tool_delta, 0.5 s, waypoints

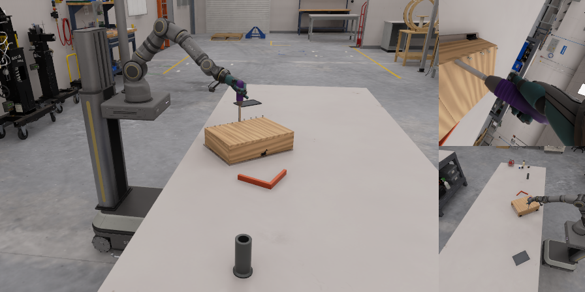R 99 389 1441, 28 44 -85, 94 5 33, 0, tips 55 81 66, 17 28 72, 3 22 57. Base. Camera 607, 0 40 92, 100 1 0

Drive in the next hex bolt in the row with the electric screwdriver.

R493501497500500500500t499499501i501500492m501504493 B500500500
